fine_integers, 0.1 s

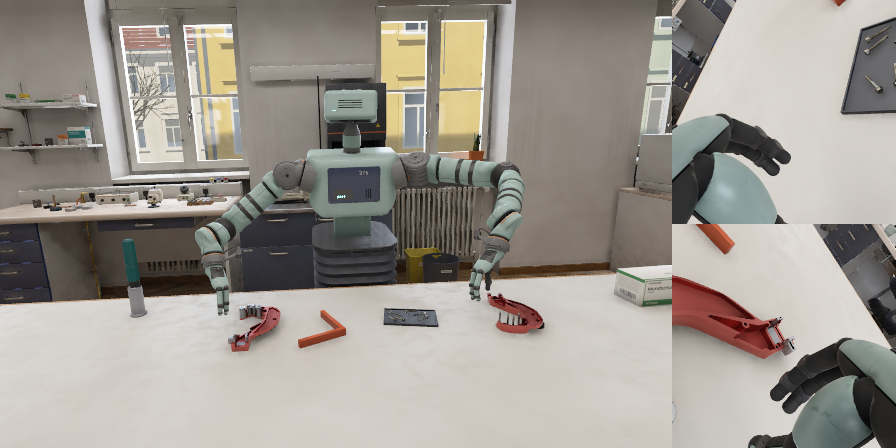R 491 -409 61, 1 -4 -100, 95 31 0, 29, tips 12 19 104, 18 60 105, 3 61 105. L 545 292 93, -3 3 -100, -66 75 4, 61, tips 12 -3 104, 18 -76 106, 3 -76 105. Base. Camera 1516 -147 515, -97 5 -22, 6 100 -3
49116,-40863,6140,18255,25191,-399,2932,1245,1853,10425,1784,6040,10498,313,6051,10488,54519,29155,9296,10980,-29260,-532,6051,1228,-262,10424,1762,-7585,10556,336,-7562,10532,0,0,0

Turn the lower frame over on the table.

49111,-40882,6154,18239,25202,-405,2950,1257,1828,10428,1781,6046,10496,316,6057,10484,54546,29937,9329,13393,-28344,-327,6088,1234,-261,10421,1785,-7591,10560,340,-7598,10525,0,-1,0
